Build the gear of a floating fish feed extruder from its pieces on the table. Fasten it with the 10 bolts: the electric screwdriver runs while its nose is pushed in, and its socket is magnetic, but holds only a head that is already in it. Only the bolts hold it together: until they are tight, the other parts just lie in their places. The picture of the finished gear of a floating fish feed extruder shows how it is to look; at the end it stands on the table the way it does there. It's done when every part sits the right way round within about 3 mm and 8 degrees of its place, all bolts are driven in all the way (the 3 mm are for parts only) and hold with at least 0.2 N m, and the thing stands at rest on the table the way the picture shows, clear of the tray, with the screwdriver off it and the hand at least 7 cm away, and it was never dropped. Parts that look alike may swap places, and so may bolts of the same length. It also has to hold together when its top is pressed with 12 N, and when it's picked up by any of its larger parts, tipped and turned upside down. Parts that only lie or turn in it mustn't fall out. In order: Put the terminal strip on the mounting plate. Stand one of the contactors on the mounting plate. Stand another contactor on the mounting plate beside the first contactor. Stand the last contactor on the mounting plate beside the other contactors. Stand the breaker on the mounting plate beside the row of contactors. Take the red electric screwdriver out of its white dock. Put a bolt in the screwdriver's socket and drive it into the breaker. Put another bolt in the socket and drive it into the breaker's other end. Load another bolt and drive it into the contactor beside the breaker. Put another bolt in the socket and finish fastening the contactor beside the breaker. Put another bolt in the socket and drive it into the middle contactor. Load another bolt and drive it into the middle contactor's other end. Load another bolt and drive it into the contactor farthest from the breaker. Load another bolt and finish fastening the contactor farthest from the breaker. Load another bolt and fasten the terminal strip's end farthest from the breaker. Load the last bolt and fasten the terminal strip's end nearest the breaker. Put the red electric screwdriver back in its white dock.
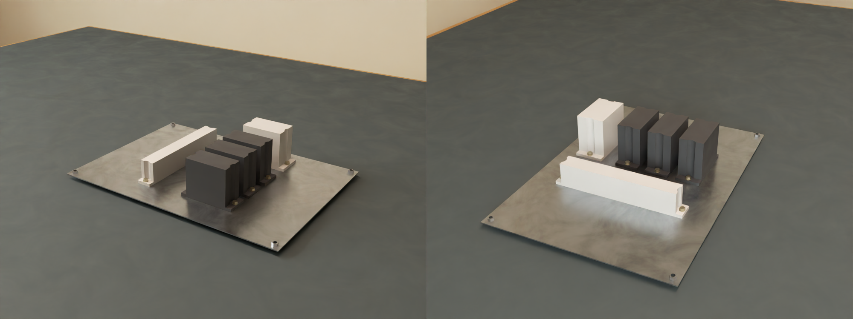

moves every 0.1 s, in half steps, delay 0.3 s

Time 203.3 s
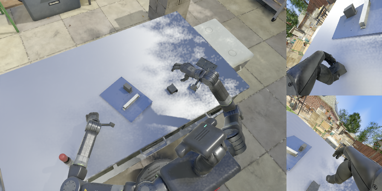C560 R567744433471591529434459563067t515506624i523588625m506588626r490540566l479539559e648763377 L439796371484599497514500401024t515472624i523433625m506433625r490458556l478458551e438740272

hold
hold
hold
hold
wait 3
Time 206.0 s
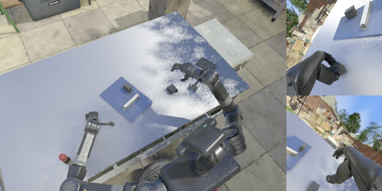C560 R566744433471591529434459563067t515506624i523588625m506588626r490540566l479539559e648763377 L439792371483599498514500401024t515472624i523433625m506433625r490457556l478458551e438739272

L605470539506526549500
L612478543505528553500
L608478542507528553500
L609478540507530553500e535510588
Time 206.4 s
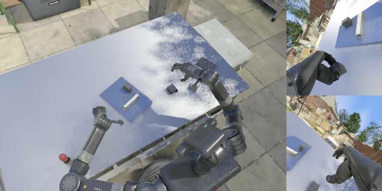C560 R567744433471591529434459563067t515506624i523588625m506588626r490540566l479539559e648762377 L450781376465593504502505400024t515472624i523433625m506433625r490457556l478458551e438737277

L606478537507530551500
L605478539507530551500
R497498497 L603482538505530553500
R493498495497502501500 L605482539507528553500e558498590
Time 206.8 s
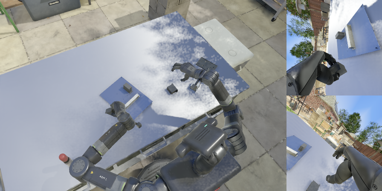C560 R567744433471591529434459563067t515506624i523588625m506588626r490540566l479539559e648763377 L471776385436574517481506402024t515472624i523433625m506433625r490457556l478458551e444740293

R477502494493508502500t500499500i500502500m501502500 L603482538507528551500
R452506492484518503500 L603482540507530551500
R422506486477528505500t500497500i500503500m500503500 L601482539507530553500e570486573
R402508483473536505500 L599484539507530553500
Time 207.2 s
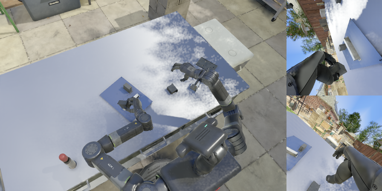C560 R566744433471591528435459565067t515506624i523588625m506588626r490540566l479539559e647763377 L491771394419547535460500408024t515472624i523433625m506433625r490457556l478458551e454741310

R394510482471538505500t500497500i500502500m500502500 L599484539507530551500
R398510483471536505500 L597484538506530551500e571480557
R419506484477528505500i500501500m500501500 L587482535505526546500
R449502489486518504500i500501500m500501500 L572484530505522540500
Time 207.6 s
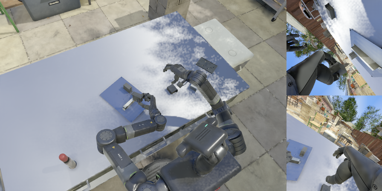C560 R551746431472594519451469582072t515503624i523591625m506591626r490540566l479539559e632764383 L510767403417514553445487417024t515472624i523433625m506433625r490457556l478458551e467739325

R473498493493510502500 L550488520503516527500e534498518
L525494507
L504498499
R499498497
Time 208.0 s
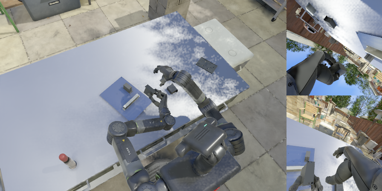C560 R537748428472596510467481592075t515502624i523592625m506592626r490540566l479539559e612763386 L527763411426488567438472427024t515472624i523433625m506433625r490457556l478458551e480735335

hold
hold
hold
hold
hold
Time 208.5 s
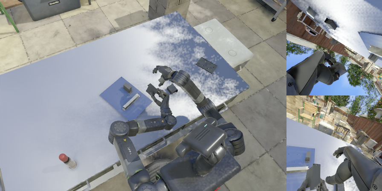C560 R536748428472596509468482593075t515502624i524592625m506592626r490540566l479539559e610763386 L529763412428486568438470428024t515472624i523433625m506433625r490457556l478458551e482736335

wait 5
L499496497502500501500t502486496
hold
hold
Lt501486496
hold
hold
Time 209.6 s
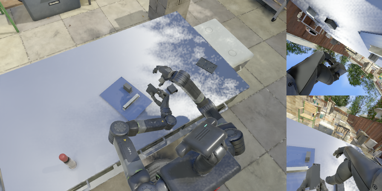C560 R536748428472596509467482593075t515502624i524592625m506592626r490540566l479539559e610763386 L529763412428485568438470428024t515472624i523433625m506433625r490457556l478458551e482736335

hold
Lt500486496
hold
hold
Li500507498
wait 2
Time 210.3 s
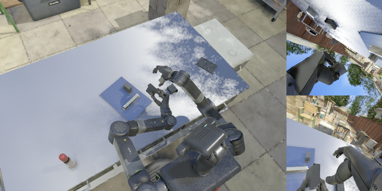C560 R536748428472596509467482593075t515502624i524592625m506592626r490540566l479539559e610763386 L529763412428485568438470428024t515472624i523433625m506433625r490457556l478458551e482736335

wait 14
Lt501486497
hold
hold
Lt501486496
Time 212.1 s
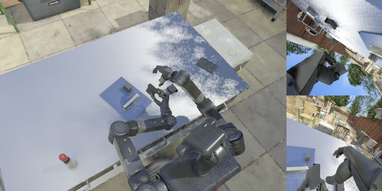C560 R536748428472596509467482593075t515502624i524592625m506592626r490540566l479539559e610763386 L529763412428485568438470428024t515472624i524433625m506433625r490457556l478458551e482736335

hold
hold
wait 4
Lt502486496
L499498496501500498500
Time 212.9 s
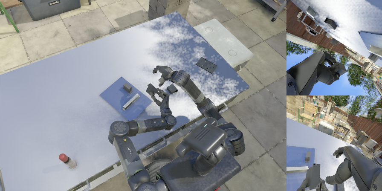C560 R536748428472596509467482593075t515502624i524592625m506592626r490540566l479539559e610763386 L529763412428485568438470428024t515472624i524433625m506433625r490457556l478458551e482736335

R501498498 L500494487505504487500
L500488477512510472500t501486496
L495482466518514460500
L492478461521516452500
R500500494498500506500 L492478457522518448500e449522459
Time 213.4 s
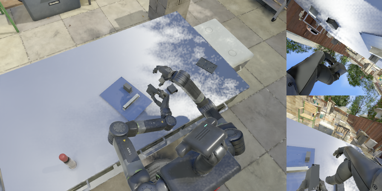C560 R536748428472596509467482593075t515502624i524592625m506592626r490540566l479539559e610763386 L529763411429488569435475428024t516472624i524433625m506433625r490457556l478458551e481736335

R503502491493500513500 L492476457525518447500
R509506480486500527500 L492478457525518445500
R511508470482500540500 L491478459525518445500e458530449
R511514462477500549500 L491480459525518447500
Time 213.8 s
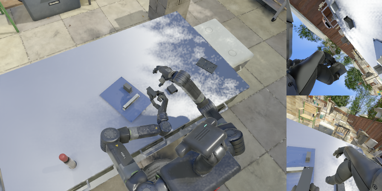C560 R536748428470595508468482593075t515502624i524592625m506592626r490540566l479539559e610764386 L528760404435501576424508435024t516472624i524433625m506433625r490457556l478458551e472740328

R511516462475498555500 L490482456525518447500
R511518462474498557500 L489482458525518447500e471532450
R511518462474498557500 L489480458525518447500
R510518459475500555500 L489480460524518449500t500486496
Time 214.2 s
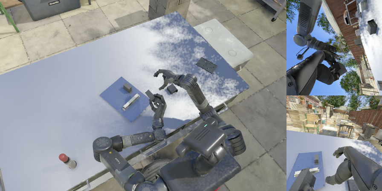C560 R537751422445584496472486595075t515502624i523592625m506592626r490540566l479539559e615773378 L527756396447510584427546449024t516472624i524433625m506433625r490457556l478458551e463746318

R510520459475498555500 L490484461521516452500e487526459
R508520458474498557500 L493486470518512462500m499507498
R508522458474498557500t500501500i500499500e515540391 L497490480511508474500t501486496
R508522458474500557500m500499500e537526401 L497494490507504487500
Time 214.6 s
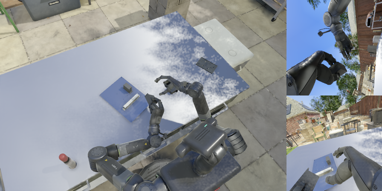C560 R538754414418555484476493597075t515502624i523592625m506592626r490540566l479539559e619786361 L526754389463513592445576467024t515472624i524433625m506433625r490457556l478458551e458753308

R508520458475500555500e541516406 L499498496
R506520458474498557500e542508415
R504520457474498557500e542504423
R504522457474498557500e540500434
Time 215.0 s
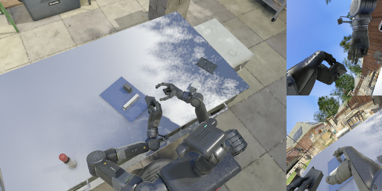C560 R539757406404517476476500597074t515502624i523591625m506592626r490540566l479539559e622794340 L525752385470512595456586475024t515472624i524433625m506433625r490457556l478458551e457755304

R503522461475498555500e517500434
R502518465477500549500e489502435
R502514471480500540500e469504438
R500506481490500524500
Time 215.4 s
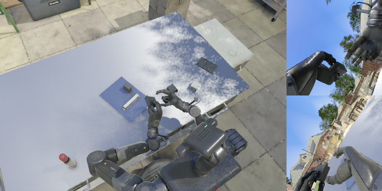C560 R540760397406476476473507596074t515502624i523591625m506591626r490540566l479539559e631795324 L525752385469512594456586475024t515473624i524433625m506433625r490457556l478458551e457756304

hold
hold
hold
hold
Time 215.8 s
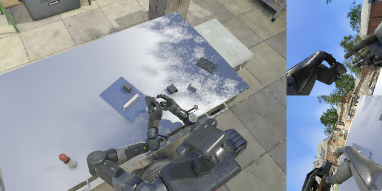C560 R541761393414452480471511595074t515502624i523591625m506591626r490540566l479539559e627796313 L525752385469512594456586475024t515473624i524433625m506433625r490457556l478458551e457756304

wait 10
Li498507498
hold
hold
hold
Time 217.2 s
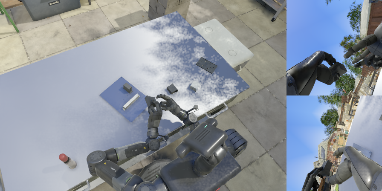C560 R541761393415452480471511595074t515502624i523591625m506591626r490540566l479539559e626796312 L525752385469512594456586475024t515473624i524433625m506433625r490457556l478458551e457756304

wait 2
Lt500486496
hold
R489494496e511500512
R473484493e519498526
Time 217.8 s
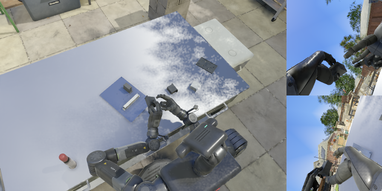C560 R541761393415452480471511595074t515502624i523591625m506591626r490540566l479539559e626796312 L525752385469512594456586475024t515473624i523433625m506434625r490457556l478458551e457756304

R461478491e523498538
R455476489498502499500
R457478489
R461478491 Li500507499
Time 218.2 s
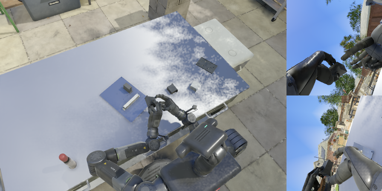C560 R537759392415452480471511595074t515502624i523591625m506591626r490540566l479539559e628796315 L525752385469512594456586475024t514473624i523433625m506434625r490457556l478458551e457756304

R473484493
hold
R498498499
hold
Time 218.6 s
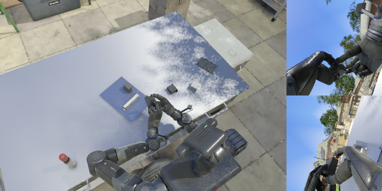C560 R529755390414452481472512595074t515502624i523591625m506591626r490540566l479539559e629795322 L525752385469512594456586475024t514473624i524434625m506433625r490457556l478458551e457756304

Rt500504500i500496500m500496500
Rt500509500i500490500m500491500
Rt500512500i500488500m500488500
Rt500501500i500499500m500499500
Rt500506500i500498500m500497499r500500499
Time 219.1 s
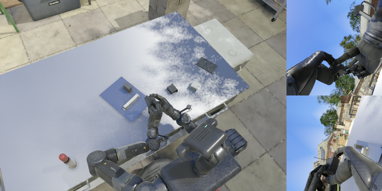C560 R528755390414452481472512595072t515503624i523590625m506590626r490540566l479539559e629795323 L525752385469512594456586475024t514473624i524434625m506433625r490457556l478458551e457756304

Rt501511499i500494500m500495499r500500497l500500497
Rt501517498i500490499m500491498l501500497
Rt501514498r500500497
Rt501515498i499491499m500491499r500500497l501501498 Li499507498
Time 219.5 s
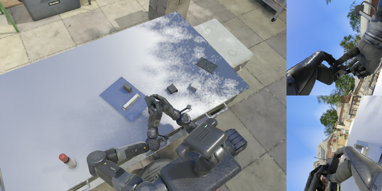C560 R528755390414452481472512595057t515511625i523583625m506583625r490540566l479539559e629795323 L525752385469512594456586475024t514473624i524434625m506433625r490457556l478458551e457756304

Ri499491499l500500498 Lt501485496
Rr500500497l500500498
Rr500500497l500500498
Rl500501498
Rr500501498l500501498
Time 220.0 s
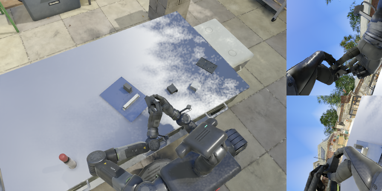C560 R528755390414452481472512595049t515515624i524579625m507579625r490540561l479540555e629795323 L525752385469512594456586475024t514473624i524434625m506433625r490457556l478458551e457756304

Rl500501498
Rr500501498
Rr499501499l500501499
Rr499501499
Rr499501499
Rr500502499
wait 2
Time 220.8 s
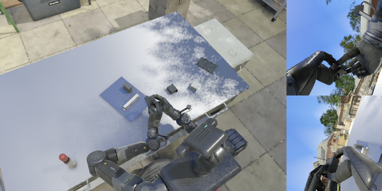C560 R528755390414452481472512595049t515515624i524579625m507579625r490543556l478542551e629795323 L525752385469512594456586475024t514473624i524434625m506433625r490457556l478458551e457756304

hold
Rt500515498 Lt502485496
Lt501490498i499505499m500504499
Lt500498500i500501500m500501500
Lt500501500i500499500m500499500
Lt500501500i500498500m500498500
Lt500501500i500498500m500498500
Rt501515498 Lt500502500i500497500m500497500
Lt500507500i500493500m500494500r500501502l500501501
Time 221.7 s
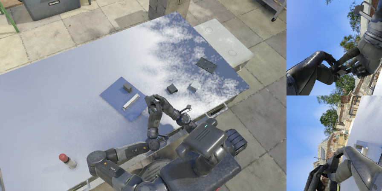C560 R528755390414452481472512595049t515515624i524579625m507579625r490543556l478542551e629795323 L525752385469512594456586475027t514475625i524433625m506432625r490457556l478458551e457756304

Lt500507500m500494500r501503503l500501503
Rt502515498 Li500495500r500502506l500501503
Lm500498500r500501504l501502506
Lt501500500r500500503l500500503
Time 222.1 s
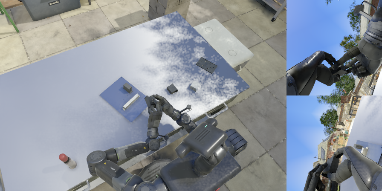C560 R528755390414452481472512595049t514515624i524579625m507579625r490543556l478542551e629795323 L525752385469512594456586475037t514479625i524427625m506427625r490458557l478459552e457756304

Rm499492498 Lr500500502l500500503
L503498492r500500502l500500502
L511494470r500500502
Rm500492498 L514490448r500500502e498510487
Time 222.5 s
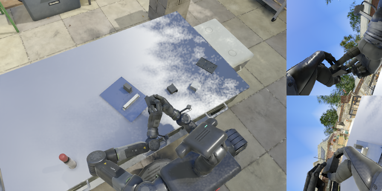C560 R528755390414452481472512595049t515515624i524579625m507579625r490543556l478542551e629795323 L525752385469512594456586475043t515482625i524424625m506424625r490460562l478460557e457756304

L509482431497498497500r500500502l501500501
R498498499 L489472435494498494500
R497498501501500498500 L451458464485496488500e461470465
R492500506505498493500 L417446494480494485500
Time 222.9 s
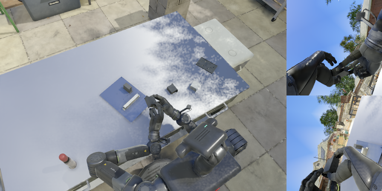C560 R528755390414452481472512595049t515515624i524579625m506579625r490543556l478542551e629795323 L527751379469512594456586475043t515482625i524424625m506424625r490460565l478461559e457757302

R483502517513494481500 L401440512477492481500
R475506529521490469500e556458632 L401444512478492479500e444420447
R470506536526490462500 L408448510479492480500
R468508537527490461500 L414456508481492483500
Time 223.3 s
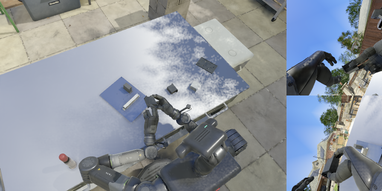C560 R527755390413455479471511595049t515515624i524579625m506579625r490543556l478542551e631795326 L516743373468525591464586464043t515482625i524424625m506424625r490460566l479461559e450752296

R463510540530490457500 L408462504477492481500e462426432
R460510543531488454500 L399466499474492478500
R457508544534488452500 L390470493473490476500
R457508544534488451500 L388480488471490475500
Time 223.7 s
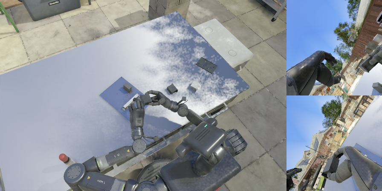C560 R521758397407483467466503594049t515515624i524579625m506579625r490543556l478542551e637788348 L498735375467542585478584450043t515482625i524424625m506424625r490460566l479461559e440737285

R458510542534486451500 L388494482469490474500e492442402
R458508542534486451500 L390506474469490474500
R456508542534488451500 L393518467469490472500
R452508540534488451500 L398530464471490473500
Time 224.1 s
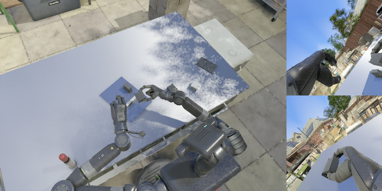C560 R512762406411522460457494590049t515515624i524579625m506579625r490543556l478542551e630782364 L476731373471562573494574434043t515482625i524424625m506424625r490460566l479461559e434723267

R450510540534488451500 L403538462471490475500
R450510540534486451500 L409544462472490477500
R452510540534486451500 L423538465476492479500
R453510539534486451500 L444528472483494483500
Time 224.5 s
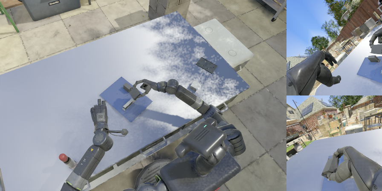C560 R504765414429559461446491584049t515515624i524579625m506579625r490543556l478542551e619771380 L456736366480580556511559420043t515482625i524424625m506424625r490460566l479461559e435716250

R451512538536488451500 L468514482489498490500
R451514538536488451500 L488504492
R448520539534488452500e401422506
R446526540534486452500
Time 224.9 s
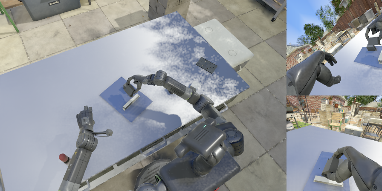C560 R494769423458586472435492576049t515515624i524579625m506579625r490543556l478542551e603758390 L442744359488590542522544413043t515482625i524424625m506424625r490460566l479461559e437716242

R454540535531488460500
R464560524523492470500
R483570513514496484500
R494568506
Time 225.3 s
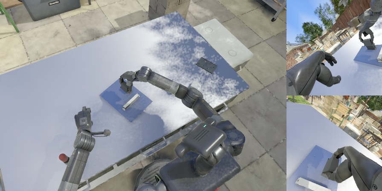C560 R485775432490599491427499568049t515515624i524579625m506579625r490543556l478542551e583742391 L441744359489591541522543412043t515482625i524424625m506424625r490460566l479461559e437715241

R502554501
R501532498
R501516496
R501508498t500516497
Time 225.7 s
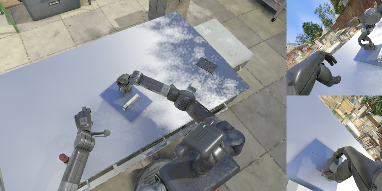C560 R482788435502600499425502566049t515515624i524579625m506579625r490543556l478542551e571740386 L441745359489591541522542412043t515482625i524424625m506424625r490460566l479461559e437715241

R503504499
Rt500515498
hold
hold
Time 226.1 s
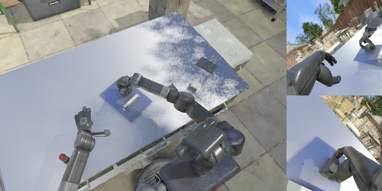C560 R481791435501600500425501566048t515515624i524579625m506579625r490543556l478542551e571743385 L441744359489591541522543412043t515482625i524424625m506424625r490460566l479461559e437715241

hold
hold
hold
hold
hold
hold
hold
hold
hold
hold
hold
hold
hold
Rt501516498
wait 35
Rt502515498
hold
hold
Rt501516498
hold
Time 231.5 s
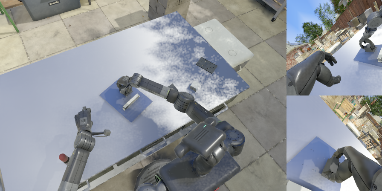C560 R481792435501600500425501566049t515515624i524579625m506579625r490543556l478542551e571743385 L441744359489591541522543412043t515482625i524424625m506424625r490460566l479461559e437715241

hold
hold
Rt500515498
hold
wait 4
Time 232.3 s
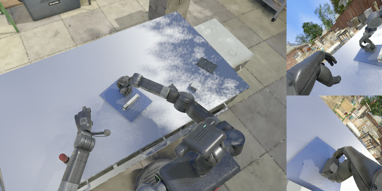C560 R481792435501600500425501566049t515515624i524579625m506579625r490543556l478542551e571743385 L441744359489591541522543412043t515482625i524424625m506424625r490460566l479461559e437715241

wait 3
R503500499502500501500
R504504499506502502500
R504508499507502505500
R503508499
R503506499
R503504499
R503502497
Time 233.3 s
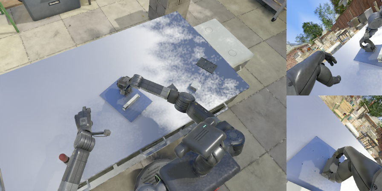C560 R482793435500600502426498567049t515515624i524579625m506579625r490543556l478542551e572744385 L441744359489591541522543412043t515482625i524424625m506424625r490460566l479461559e437715241

R501502496
R503502499
hold
hold
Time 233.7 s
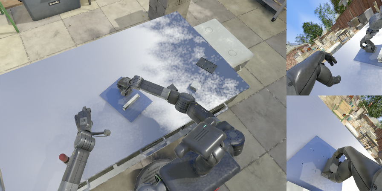C560 R482794435499600503426497567049t515515624i524579625m506579625r490543556l478542551e573745385 L441744359489591541522543412043t515482625i524424625m506424625r490460566l479461559e437715241

L502498501
hold
hold
hold
hold
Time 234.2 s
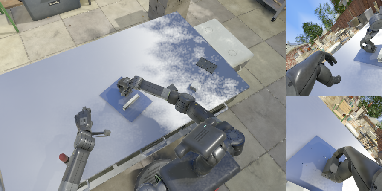C560 R482795435499600503426497567048t514515624i524579625m506579625r490543556l478542551e572746385 L441744359489591541522543412043t515482625i524424625m506424625r490460566l479461559e437715241

hold
hold
hold
hold
hold
Rt502515498
hold
hold
hold
hold
hold
Ri499492499
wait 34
Rt503515498
hold
hold
hold
Rm500492498
hold
hold
hold
hold
hold
hold
hold
hold
hold
hold
hold
hold
Rt502512499i499494500m500493499
Rt501505500i500498500m500497500
Rt500499500i500501500m500501500
Rt500499500i500501500m500501500
Rt500498500i500502500m500502500
Rt500498500i500502500m500502500
Rt500494500i500505500m500505500r500499501l500500501
Rt500493500i500506500m500506500r500498504l501498503
Ri500505500m500505500r500499503l501497504
Rr500498506l500499504
